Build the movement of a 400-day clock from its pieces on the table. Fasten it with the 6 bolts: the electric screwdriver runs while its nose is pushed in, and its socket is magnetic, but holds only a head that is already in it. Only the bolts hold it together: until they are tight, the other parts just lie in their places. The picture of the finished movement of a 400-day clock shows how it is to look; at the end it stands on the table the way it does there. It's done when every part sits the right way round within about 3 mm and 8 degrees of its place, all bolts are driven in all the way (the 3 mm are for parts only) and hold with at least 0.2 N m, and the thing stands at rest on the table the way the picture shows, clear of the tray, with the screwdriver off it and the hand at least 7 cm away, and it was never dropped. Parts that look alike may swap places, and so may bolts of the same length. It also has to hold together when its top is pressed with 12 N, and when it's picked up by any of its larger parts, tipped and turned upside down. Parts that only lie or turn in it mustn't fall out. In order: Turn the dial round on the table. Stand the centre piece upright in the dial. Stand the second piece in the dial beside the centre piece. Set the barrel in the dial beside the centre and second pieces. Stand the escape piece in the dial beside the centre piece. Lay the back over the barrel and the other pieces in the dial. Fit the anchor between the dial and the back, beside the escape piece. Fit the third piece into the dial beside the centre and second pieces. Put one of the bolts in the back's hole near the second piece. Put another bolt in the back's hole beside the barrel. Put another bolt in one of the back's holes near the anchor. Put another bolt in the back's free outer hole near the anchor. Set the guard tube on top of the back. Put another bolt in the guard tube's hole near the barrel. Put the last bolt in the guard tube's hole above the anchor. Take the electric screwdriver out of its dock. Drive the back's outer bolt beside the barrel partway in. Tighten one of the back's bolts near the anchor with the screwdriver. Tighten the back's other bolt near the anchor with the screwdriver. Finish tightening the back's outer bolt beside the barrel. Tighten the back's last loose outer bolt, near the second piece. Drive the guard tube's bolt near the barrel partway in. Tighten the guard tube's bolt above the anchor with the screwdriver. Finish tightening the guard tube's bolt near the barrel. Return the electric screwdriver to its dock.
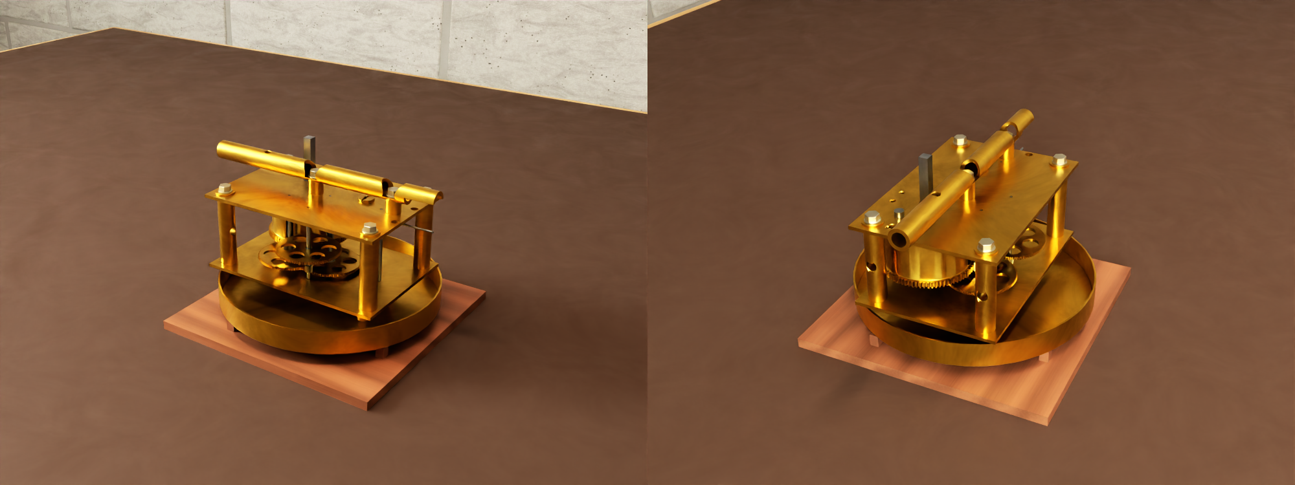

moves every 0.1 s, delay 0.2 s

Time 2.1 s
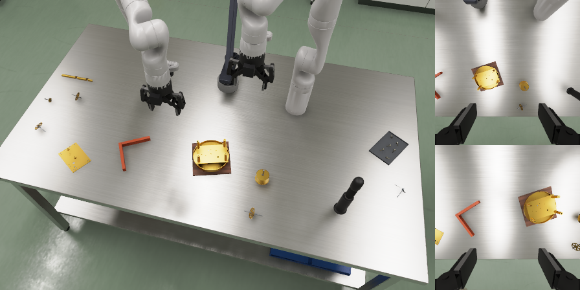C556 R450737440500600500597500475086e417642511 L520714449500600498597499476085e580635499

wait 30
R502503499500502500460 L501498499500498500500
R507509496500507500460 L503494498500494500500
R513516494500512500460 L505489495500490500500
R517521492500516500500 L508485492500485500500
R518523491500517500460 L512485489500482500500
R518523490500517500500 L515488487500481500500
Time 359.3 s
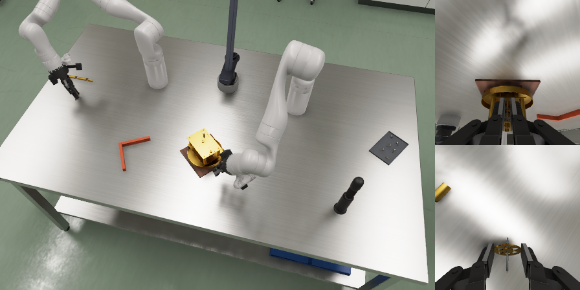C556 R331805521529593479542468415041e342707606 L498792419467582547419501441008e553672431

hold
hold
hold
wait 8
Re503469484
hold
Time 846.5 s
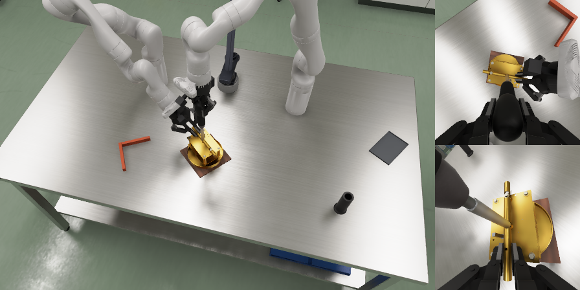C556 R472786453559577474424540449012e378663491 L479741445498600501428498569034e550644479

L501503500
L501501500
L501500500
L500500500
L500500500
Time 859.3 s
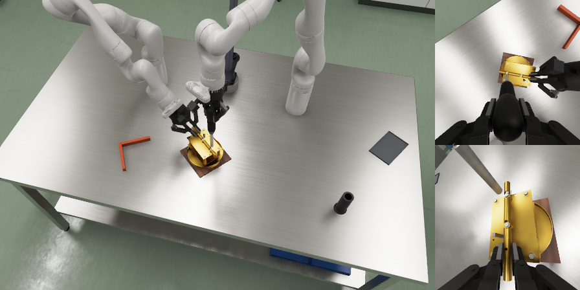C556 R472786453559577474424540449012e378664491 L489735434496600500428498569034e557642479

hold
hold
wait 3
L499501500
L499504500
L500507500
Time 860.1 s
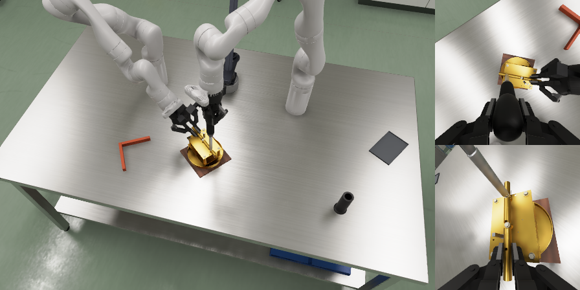C556 R472786453559577474424540449012e378663491 L488738433496600500428498569034e555642478

L500507500
L500508500
L500506500
hold
L500506500
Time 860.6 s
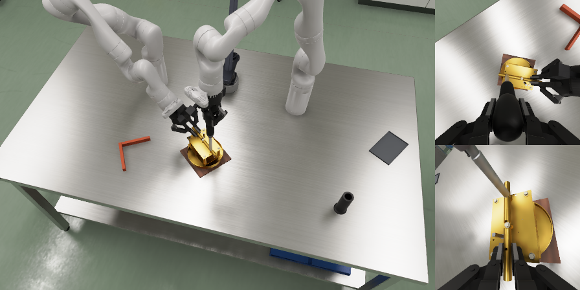C556 R472786453559577474424540449012e378664491 L488740433496600500428498569034e555643477

hold
hold
L500505500
hold
L500506500
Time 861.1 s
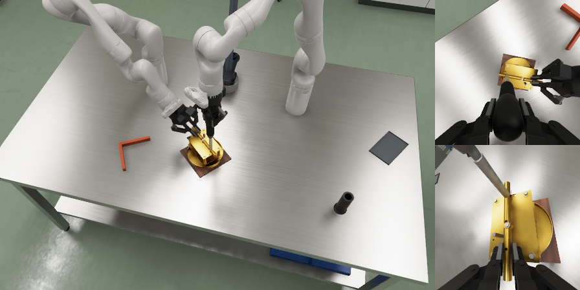C556 R472785453559577474424540449012e377664491 L488740433497600499428498569034e555643477

hold
L500506500
hold
L500506500
hold
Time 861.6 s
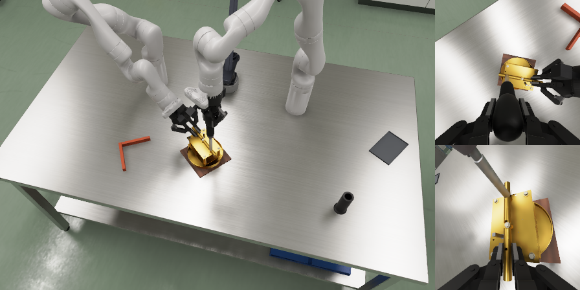C556 R472785453559577474424540449012e377664491 L488741433497600500428498569034e555643477

L500506500
hold
L500506500
hold
L500506500
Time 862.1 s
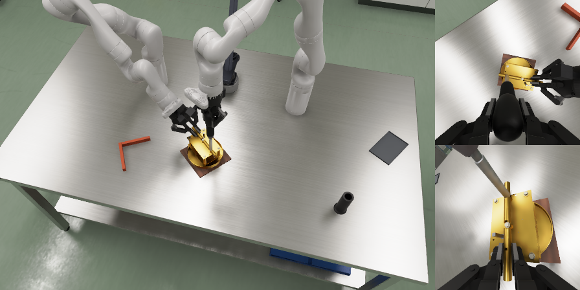C556 R472785453559577474424540449012e377664491 L488741433497600500428498569034e555643477

hold
hold
L500506500
hold
hold
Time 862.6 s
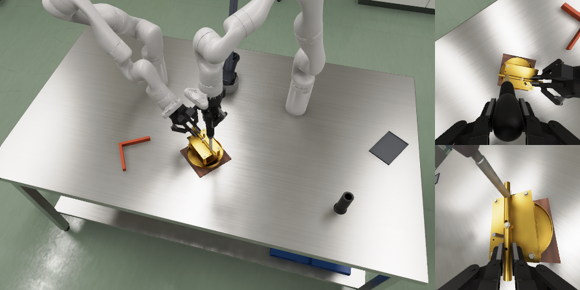C556 R472785453559577474424540449012e377664491 L488741433497600500428498569034e554643477

L500506500
hold
hold
L500506501
hold
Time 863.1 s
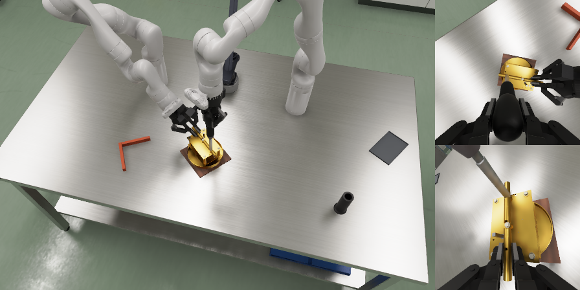C556 R472785453559577474424540449012e377664491 L488741433497600500428498569034e554643477

hold
L500506500
hold
hold
hold
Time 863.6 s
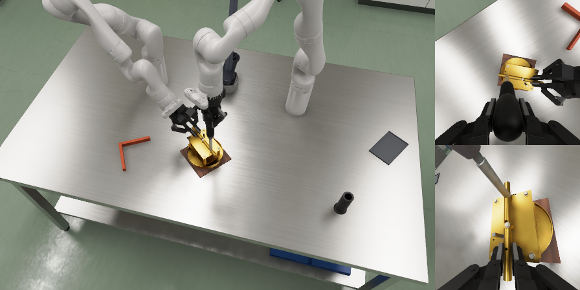C556 R472785453559577474424540449012e377664491 L488742433497600499428498569034e554643477

hold
L500506500
hold
hold
hold
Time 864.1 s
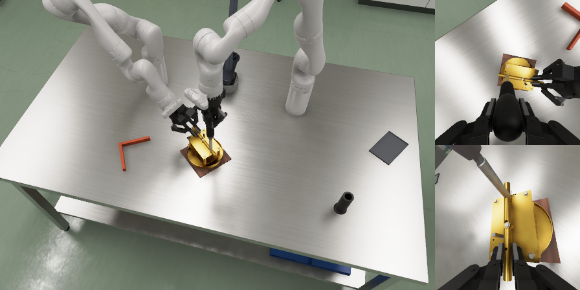C556 R472785453559577474424540449012e378663491 L488742433497600500428498569034e554643477

hold
hold
hold
hold
hold
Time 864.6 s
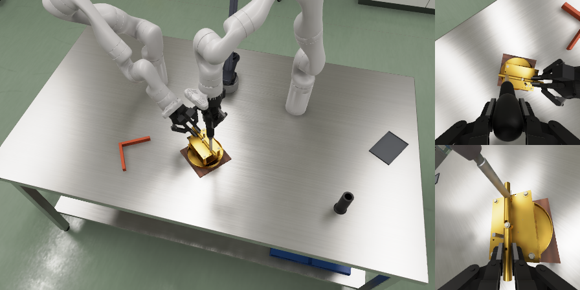C556 R472785453559577474424540449012e378663491 L488742433497600500428498569034e554643477

hold
hold
hold
hold
hold
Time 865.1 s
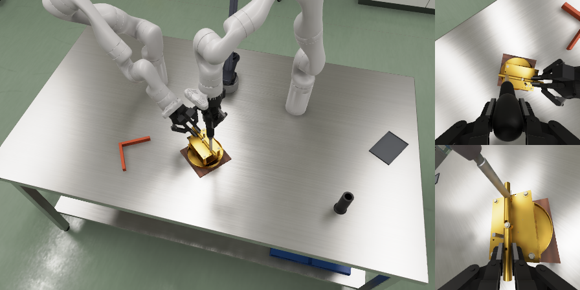C556 R472785453559577474424540449012e378663491 L488742433497600500428498569034e554643477

hold
hold
hold
hold
hold
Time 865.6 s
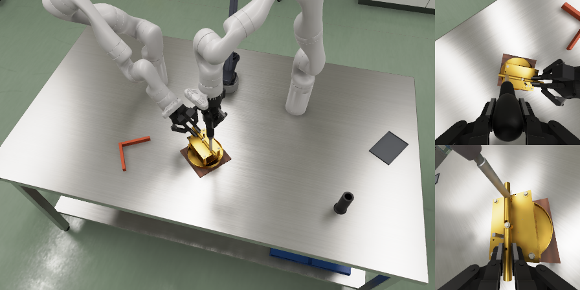C556 R472785453559577474424540449012e378663491 L488742433497600500428498569034e554643477

hold
hold
hold
hold
hold
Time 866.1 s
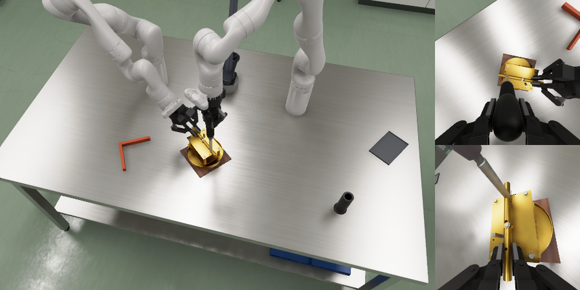C556 R472785453559577474424540449012e378663491 L488742433497600500428498569034e554643477

hold
hold
hold
hold
hold
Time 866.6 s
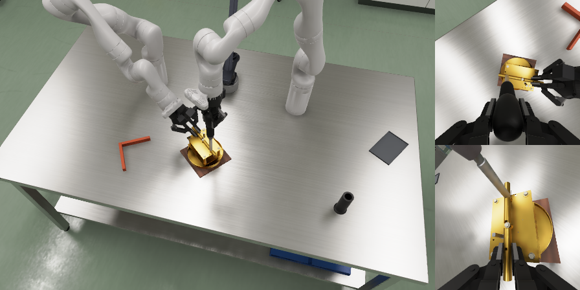C556 R472785453559577474424540449012e378663491 L488742433497600500428498569034e554643477

hold
hold
hold
hold
hold
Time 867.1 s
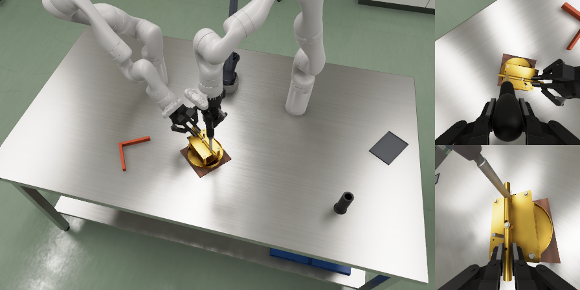C556 R472785453559577474424540449012e378663491 L488742433497600500428498569034e554643477

hold
hold
hold
L500505500
L500503500
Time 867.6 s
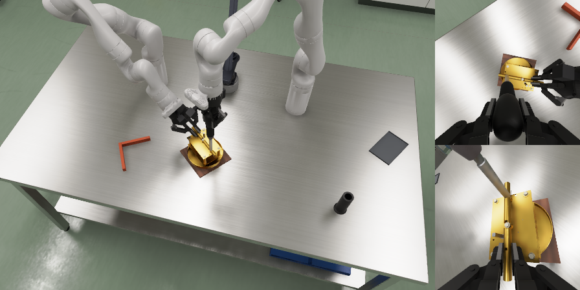C556 R472785453559577474424540449012e378663491 L488742433497600500428498569034e554643477

L500502500
L500501500
L500499501
L500496501
L500492501
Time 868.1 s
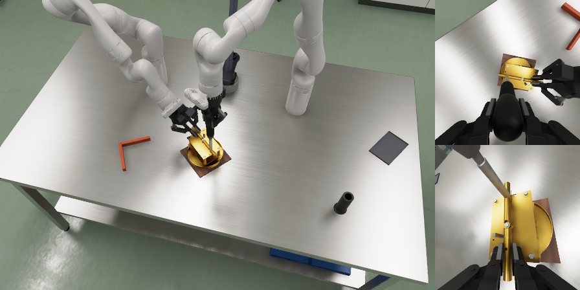C556 R472785453559577474424540449012e378663491 L488741433497600500428498569034e554643477

L499484501
L498481504
L496487508
L492492515
L487493522
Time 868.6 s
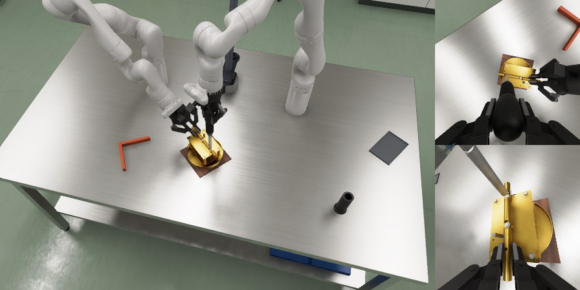C556 R472785453559577474424540449012e378663491 L487736434496600500428498569034e556642478

L486496524
L489499521500500499500
L493501514
L496504508501500500500
L499505502
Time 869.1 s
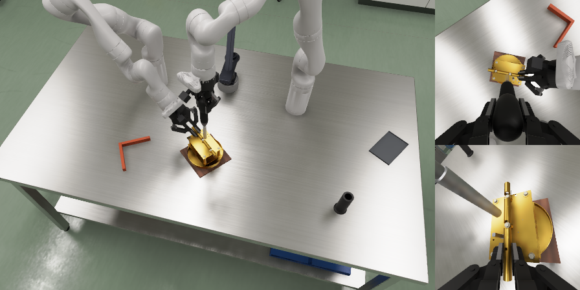C556 R472785453559577474424540449012e378663491 L482734444497600500428498569034e554642481

L500503500
hold
hold
hold
hold
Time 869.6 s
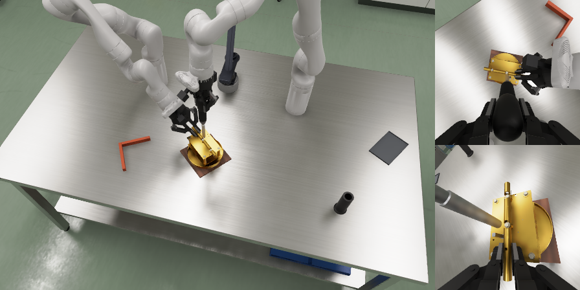C556 R472785453559577474424540449012e378663491 L481736446497600501428497569034e553642481

L500499500
hold
hold
hold
hold
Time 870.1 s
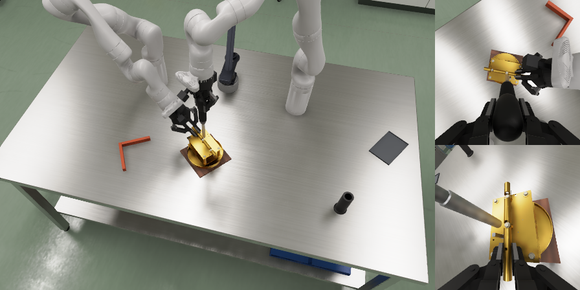C556 R472785453559577474424540449012e378663491 L481736446497600500428497569034e553642481

hold
hold
hold
hold
hold
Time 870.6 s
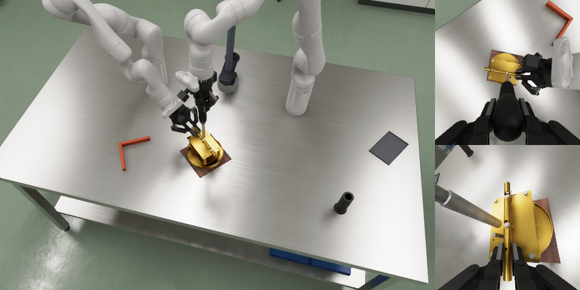C556 R472785453559577474424540449012e378663491 L481736446497600500428497569034e553642481

hold
hold
hold
hold
hold
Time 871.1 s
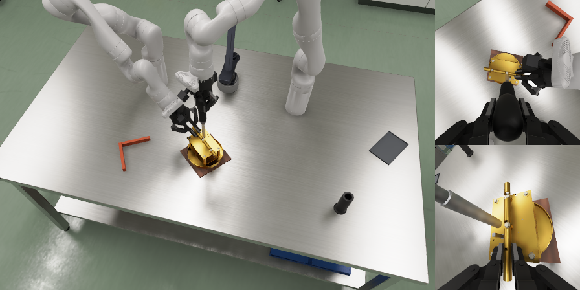C556 R472785453559577474424540449012e378663491 L481736446497600500428497569034e553642481

hold
hold
hold
hold
hold
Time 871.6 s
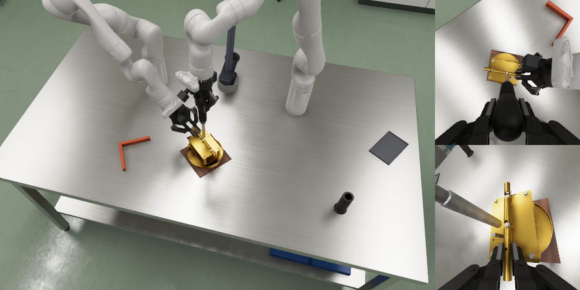C556 R472785453559577474424540449012e378663491 L481736446497600500428497569034e553642481

hold
L499502499
L497507496
L497509495
L498505497
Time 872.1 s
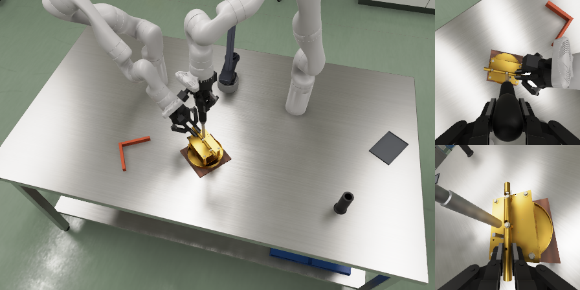C556 R472785453559577474424540449012e378663491 L481736446497600500428497569034e553642481

hold
hold
hold
hold
L500501500
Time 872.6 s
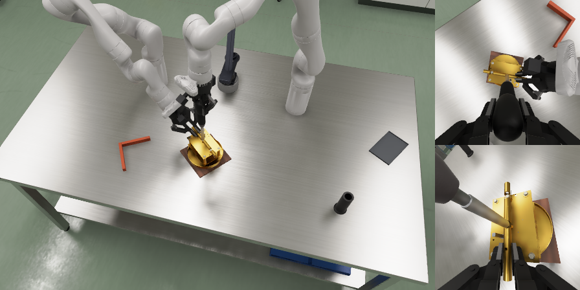C556 R472785453559577474424540449012e378663491 L480739444497600501428497569034e552643480

L500503500
L500506500
L500506500
L500508500
hold
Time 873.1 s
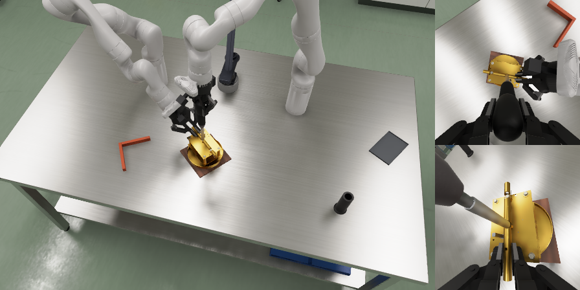C556 R472785453559577474424540449012e378663491 L480740444497600500428497569034e551643480

hold
L500504500
L500506500
L500506500
L500506500
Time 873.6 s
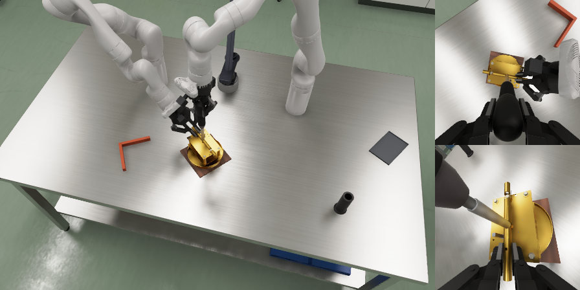C556 R472785453559577474424540449012e377663491 L480741444497600500428498569034e551643479

L500506500
L500506500
L500506500
L500506500
L500507500
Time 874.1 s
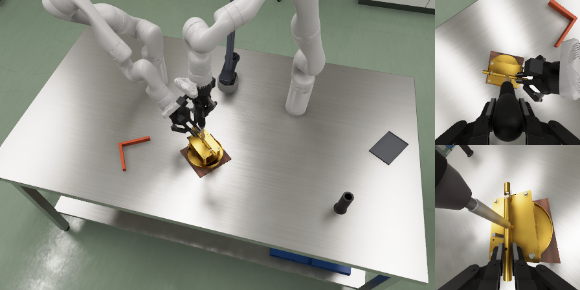C556 R472785453559577474424540449012e377663491 L480741444497600500428498569034e551643479

hold
hold
hold
L500507500
hold
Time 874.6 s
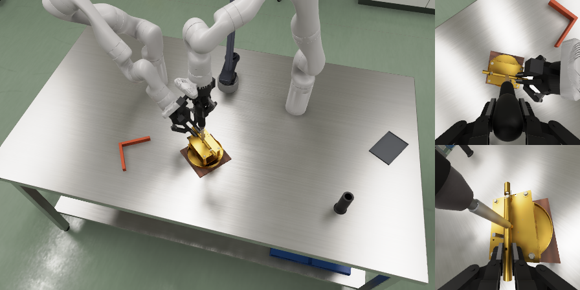C556 R472785453559577474424540449012e377663491 L479742444497600501428498569034e551643479

hold
hold
hold
hold
hold
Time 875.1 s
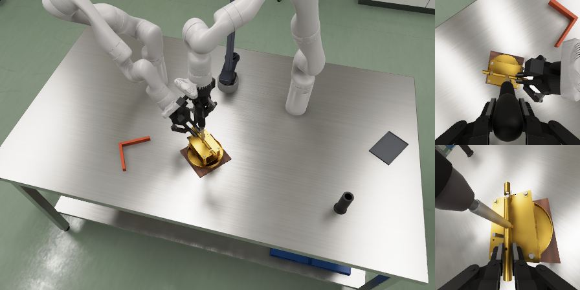C556 R472785453559577474424540449012e377663491 L479742444497600501428498569034e551643479

L500507500
hold
hold
hold
hold
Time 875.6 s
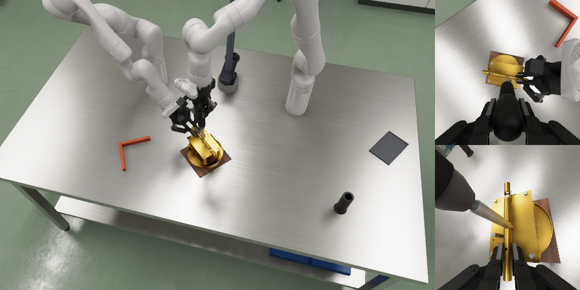C556 R472785453559577474424540449012e377663491 L479742444497600501428498569034e551643479

hold
hold
hold
hold
hold
hold
hold
hold
hold
L500506500
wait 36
R500500500500500500514
R500500500500500500508 L500504500
L501503500
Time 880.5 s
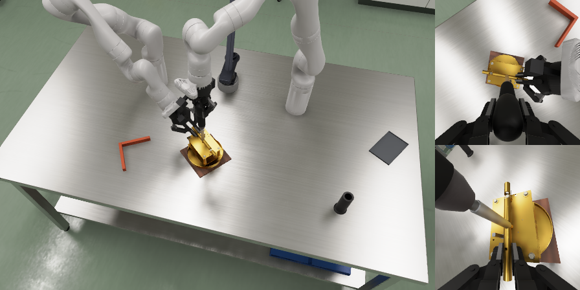C556 R472785453559577474424540449012e378663491 L479742444497600501428498569034e551643479

L501500500
L500498500
R499499500 L500496500
R497497501 L501492500
R495494502 L504485498500499500500
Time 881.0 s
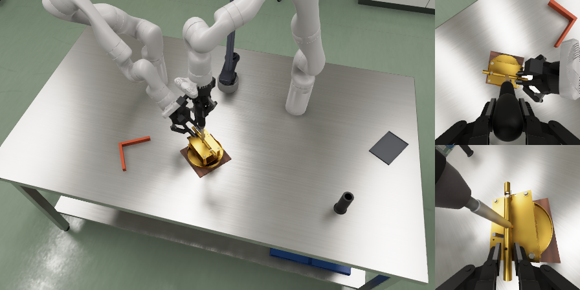C556 R472785453559577474424540449020e378663491 L480741444497600501428498569034e551643479

R494491503500500500511 L512480494500495500500
R491487504 L526486487500490500500
R488484505 L539492481500486500500
R486482506 L546497477501484500500
R487483506 L549498476501483499500
